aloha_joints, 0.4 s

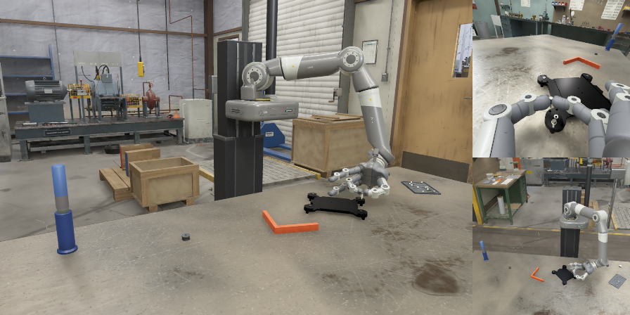R joints -41 75 -7 89 -94 84 -136, 604 67 48, 41 -86 -30, -89 -45 7, 1, tips 0 -14 158, 30 105 171, 0 11 160, -30 105 171. Torso joints 812. Base. Camera 1342 -880 426, -84 50 -22, 51 86 0
[-0.715, 1.317, -0.119, 1.559, -1.643, 1.467, -2.372, 0.01, 0.000, -0.014, 0.158, 0.030, 0.105, 0.171, 0.000, 0.011, 0.160, -0.030, 0.105, 0.171, 0.812, 0.000, 0.000, 0.000]

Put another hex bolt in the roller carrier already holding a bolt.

[-0.722, 1.328, -0.116, 1.548, -1.638, 1.473, -2.374, 0.00, 0.000, -0.011, 0.157, 0.030, 0.106, 0.170, 0.000, 0.008, 0.158, -0.030, 0.106, 0.171, 0.812, 0.000, 0.000, 0.000]
